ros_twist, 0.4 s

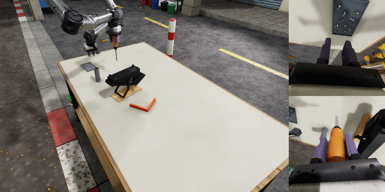R 360 47 303, 0 0 -100, 100 10 0, 37. L 84 61 136, -31 16 -94, -46 -89 0, 29. Base. Camera 1166 -1004 788, -37 70 -61, 88 47 0

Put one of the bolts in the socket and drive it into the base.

right_twist: {linear: {x: 0.000, y: 0.000, z: 0.000}, angular: {x: 0.00, y: 0.00, z: 0.00}}
right_gripper: {position: 0.000}
left_twist: {linear: {x: -0.109, y: -0.030, z: -0.058}, angular: {x: 0.06, y: 0.22, z: 1.05}}
left_gripper: {position: 0.029}
cmd_vel: {linear: {x: 0.000, y: 0.000}, angular: {z: 0.000}}
